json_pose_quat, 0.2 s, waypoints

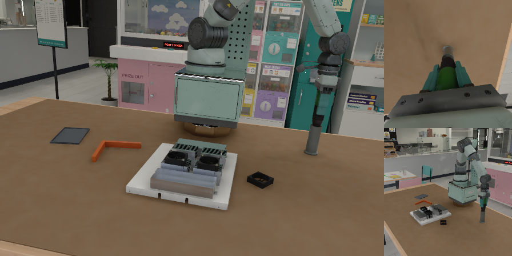R 104 396 164, 0 0 -100, -100 -2 0, 37. Camera 1210 152 428, -93 -17 -33, -20 98 7
{"arm": {"position": [0.104, 0.396, 0.164], "rotation": [0.000, -0.715, 0.699, 0.000], "gripper": 0.037}}

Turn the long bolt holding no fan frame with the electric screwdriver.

{"arm": {"position": [0.103, 0.397, 0.186], "gripper": 0.000}}
